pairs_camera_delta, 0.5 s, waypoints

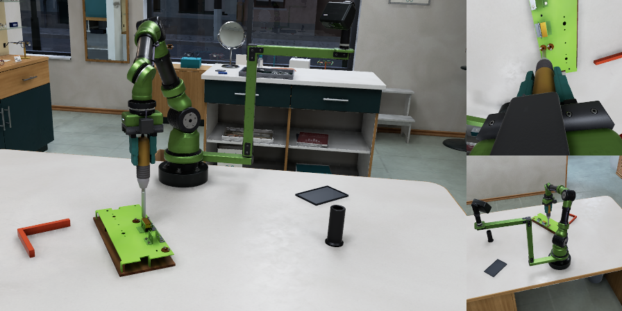R -232 9 1287, -3 96 29, -90 9 -42, 34. Camera 612, 4 -95 -31

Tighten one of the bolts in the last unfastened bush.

position x=-1 y=-4 z=-3 rotation rx=+0.2 ry=+0.1 rz=-0.2 grip=-34
